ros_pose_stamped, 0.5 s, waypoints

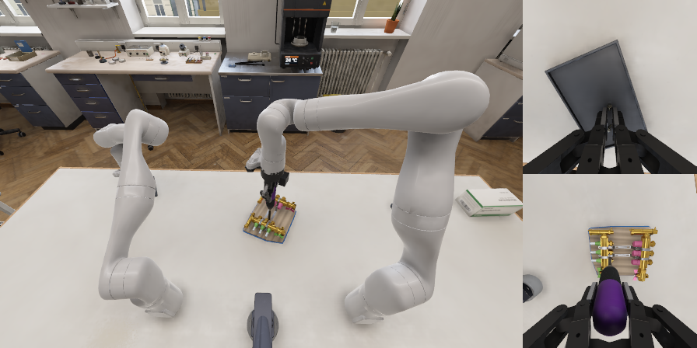R 365 -20 242, 0 1 -100, 91 -42 0, 35. L 568 633 28, 0 0 -100, -12 99 0, 6. Camera -81 2 826, 68 2 -73, 3 -100 0
right_pose: {position: {x: 0.3652, y: -0.0205, z: 0.2415}, orientation: {x: -0.842, y: -0.539, z: -0.001, w: 0.002}}
right_gripper: {position: 0.0349}
left_pose: {position: {x: 0.5678, y: 0.6330, z: 0.0282}, orientation: {x: -0.059, y: 0.998, z: -0.001, w: 0.001}}
left_gripper: {position: 0.0062}

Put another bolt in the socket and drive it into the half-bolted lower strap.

right_pose: {position: {x: 0.3652, y: -0.0204, z: 0.2425}, orientation: {x: -0.842, y: -0.539, z: -0.001, w: 0.002}}
right_gripper: {position: 0.0000}
left_pose: {position: {x: 0.5678, y: 0.6330, z: 0.0272}, orientation: {x: -0.059, y: 0.998, z: -0.001, w: 0.001}}
left_gripper: {position: 0.0002}
